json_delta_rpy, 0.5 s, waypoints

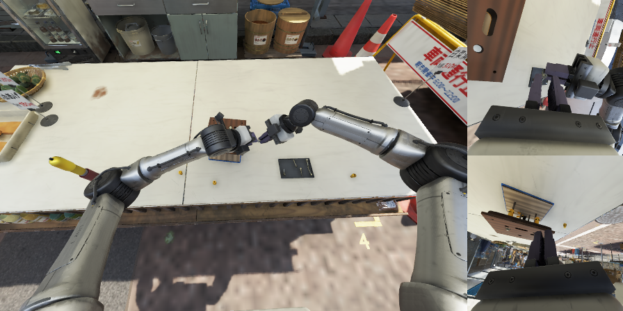R 552 -137 156, 0 57 -82, -91 -35 -24, 4. L 531 -77 193, 42 -65 -63, 6 -67 74, 15. Base. Head -2 63. Camera 223 -3 670, 45 -2 -89, -4 -100 0

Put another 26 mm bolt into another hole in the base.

{"right": {"position": {"x": -0.2, "y": 0.1, "z": -0.1}}, "left": {"position": {"x": 16.0, "y": -24.7, "z": -23.1}, "rotation": {"roll": -0.4, "pitch": -0.2, "yaw": -0.2}}, "base": {"forward": 0.0, "left": -0.2, "turn_left": 0.0}}
